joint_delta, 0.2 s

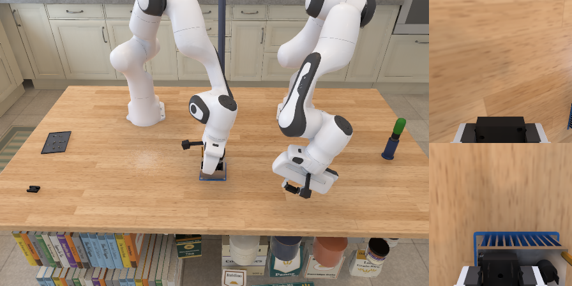R joints 62 27 -20 129 -4 37 -43, 450 -52 57, 0 -28 -96, -100 0 0, 33. L joints -15 26 24 128 31 27 -28, 597 247 84, 1 -41 -91, -12 -91 41, 38. Camera 1416 6 894, -79 -2 -61, -2 100 0

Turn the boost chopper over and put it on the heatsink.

R500498500501500500500500 L397487614522684562411490
